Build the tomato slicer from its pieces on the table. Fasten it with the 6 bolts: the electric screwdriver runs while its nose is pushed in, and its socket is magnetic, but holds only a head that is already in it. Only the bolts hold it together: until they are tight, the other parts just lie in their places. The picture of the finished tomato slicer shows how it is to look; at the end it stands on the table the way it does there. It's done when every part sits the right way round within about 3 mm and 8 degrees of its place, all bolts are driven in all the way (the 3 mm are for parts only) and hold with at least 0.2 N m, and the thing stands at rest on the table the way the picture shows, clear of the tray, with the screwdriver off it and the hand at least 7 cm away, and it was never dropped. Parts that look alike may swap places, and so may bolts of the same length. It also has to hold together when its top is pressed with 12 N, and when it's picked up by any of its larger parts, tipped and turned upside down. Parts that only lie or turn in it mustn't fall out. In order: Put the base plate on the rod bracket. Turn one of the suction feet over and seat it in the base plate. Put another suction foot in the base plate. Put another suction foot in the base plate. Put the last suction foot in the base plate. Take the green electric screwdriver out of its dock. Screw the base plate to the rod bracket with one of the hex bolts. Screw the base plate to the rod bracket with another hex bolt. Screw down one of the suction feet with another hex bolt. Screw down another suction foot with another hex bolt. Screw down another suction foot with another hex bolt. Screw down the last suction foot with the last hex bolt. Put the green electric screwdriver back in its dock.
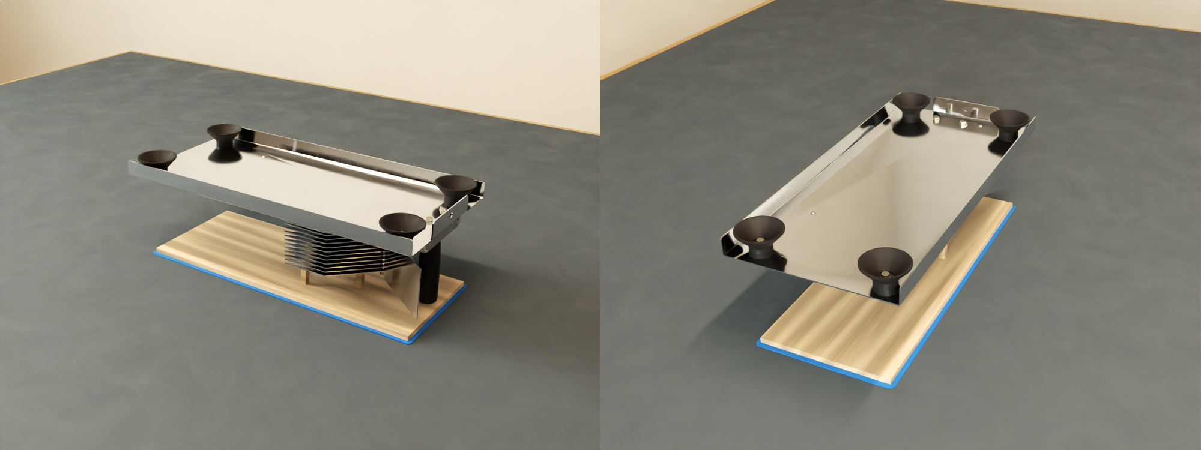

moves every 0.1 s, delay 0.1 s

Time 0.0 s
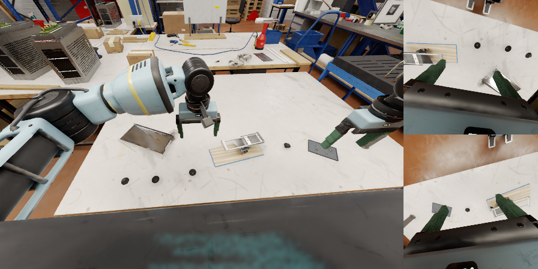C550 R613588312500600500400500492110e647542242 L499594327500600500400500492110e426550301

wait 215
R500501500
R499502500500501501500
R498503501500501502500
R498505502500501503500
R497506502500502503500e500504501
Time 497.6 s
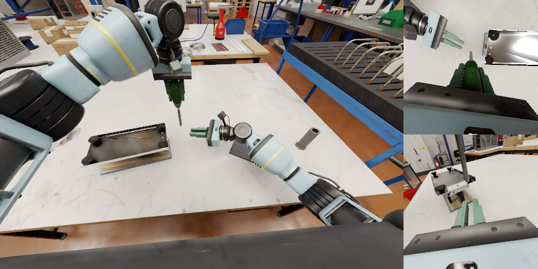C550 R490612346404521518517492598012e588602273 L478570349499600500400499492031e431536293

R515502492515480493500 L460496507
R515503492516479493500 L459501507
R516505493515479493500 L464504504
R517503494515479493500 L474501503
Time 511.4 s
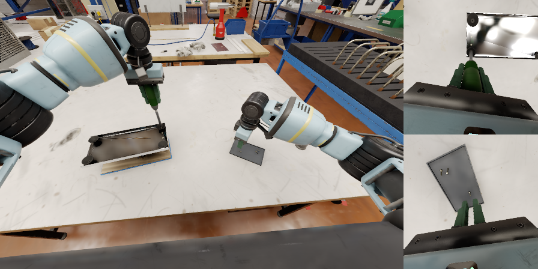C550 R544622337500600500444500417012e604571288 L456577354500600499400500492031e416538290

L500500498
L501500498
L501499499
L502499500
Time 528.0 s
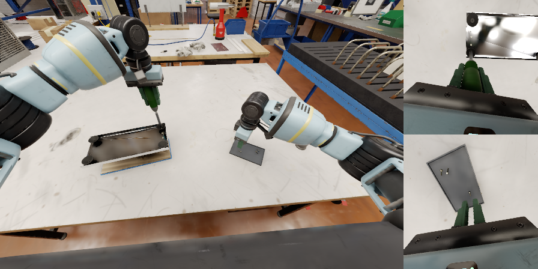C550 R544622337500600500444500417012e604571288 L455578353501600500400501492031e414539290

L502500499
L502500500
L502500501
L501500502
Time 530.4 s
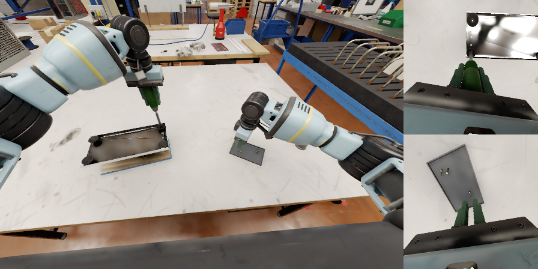C550 R544622337500600500444500417012e604571288 L456578353500600500400500492031e414540290

hold
hold
L500499500
hold
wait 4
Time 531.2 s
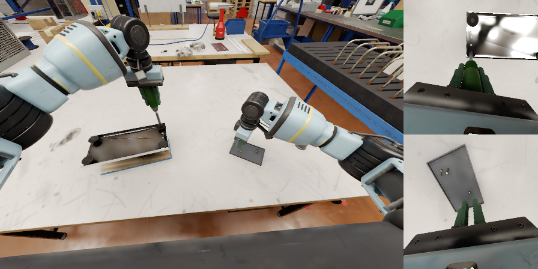C550 R544622337500600500444500417012e604571288 L456578353500600500400500492031e415540290

hold
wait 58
L500502499
L500504499
L501505500
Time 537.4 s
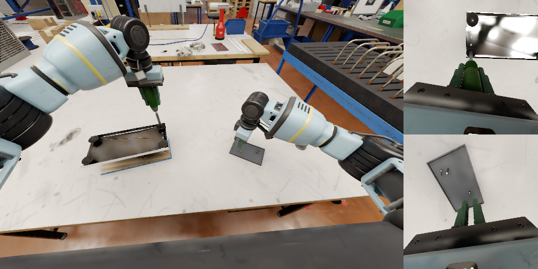C550 R544622337500600500444500417012e604571288 L455579353500600500400500492031e414540290

L501504500
hold
hold
Le501506500
L501504500
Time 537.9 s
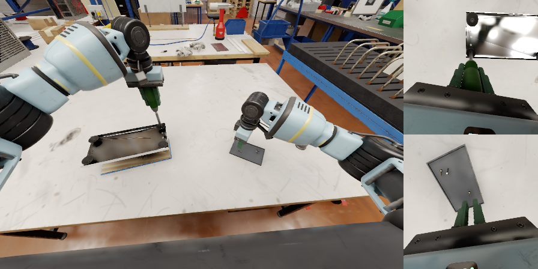C550 R544622337500600500444500417012e604571288 L455579353500600500400500492031e414540290

L500504500
L500502500
L500500500
L501499499
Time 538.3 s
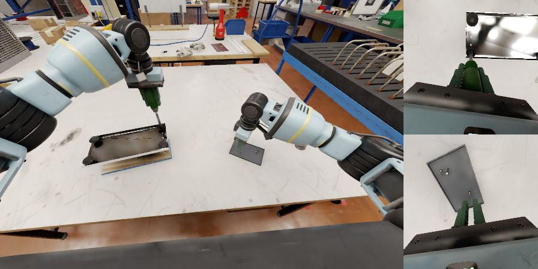C550 R544623337500600500444500417012e604572288 L455580354500600500400500492031e415542290

L501498499
L501496500
L501496500
L501496499
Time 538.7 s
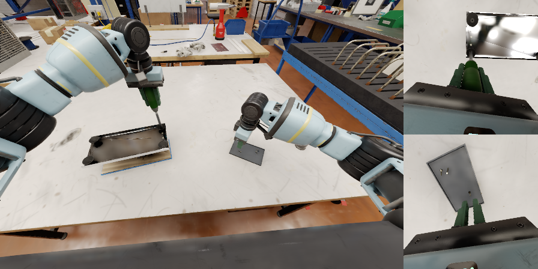C550 R544623337500600500444500417012e604572288 L456579353501600500400501492031e415541290

hold
L500499500
hold
hold
hold
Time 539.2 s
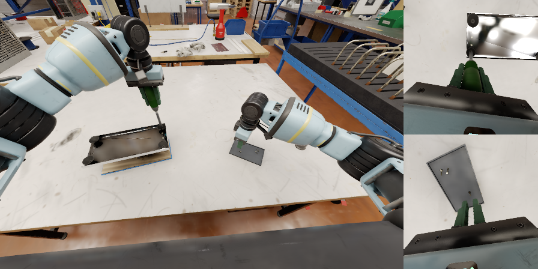C550 R544623337500600500444500417012e604572288 L456578353501600500400501492031e415541290

L500500500
L500501501
hold
L500501500
L500502499
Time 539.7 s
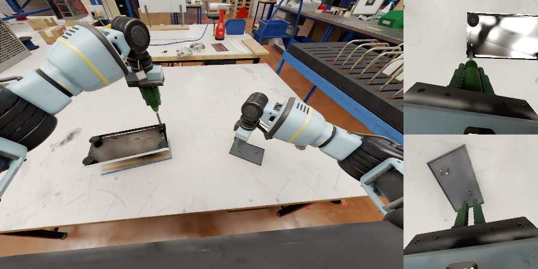C550 R544623337500600500444500417012e604572288 L456579354501600500400501492031e415541290

L500499500
L500500500
hold
hold
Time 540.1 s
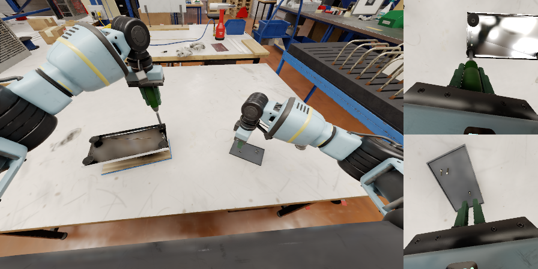C550 R544623337500600500444500417012e604572288 L456579354501600500400501492031e415541290

hold
hold
hold
L499500499
L498499499
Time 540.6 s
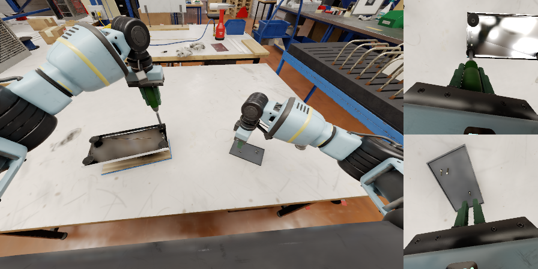C550 R544623337500600500444500417012e604572288 L456579354501600500400501492031e415542290

L498499499
L500498499
L502498498
L503499499
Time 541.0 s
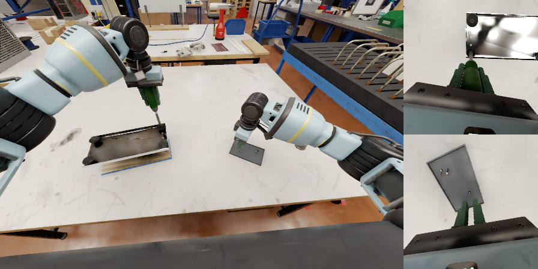C550 R544623337500600500444500417012e604572288 L455579353501600500400501492031e414542290

L502499501
L501499502
L500499502
L499500502
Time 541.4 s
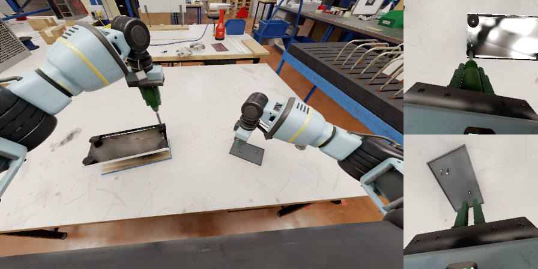C550 R544623337500600500444500417012e604572288 L456579353501600500400501492031e415541290

L498499501
L498499500
L498499499
L499499498
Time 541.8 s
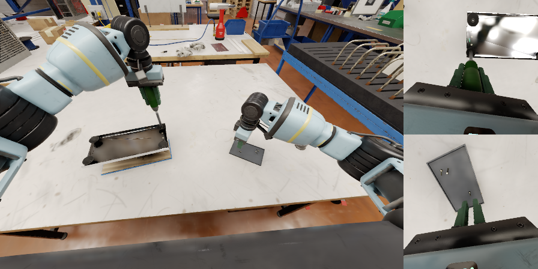C550 R544623337500600500444500417012e604572288 L456579354501600500400501492031e415541290

L501499498
L502499499
L502499500
L501499501
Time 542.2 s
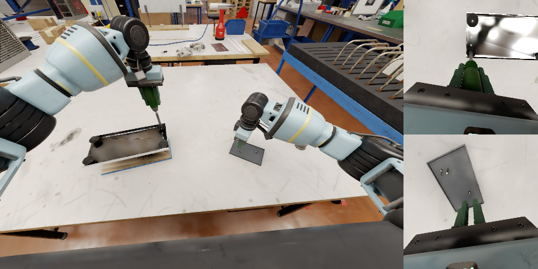C550 R544623337500600500444500417012e604572288 L456579353501600500400501492031e415542290

hold
L500500501
L499500501
hold
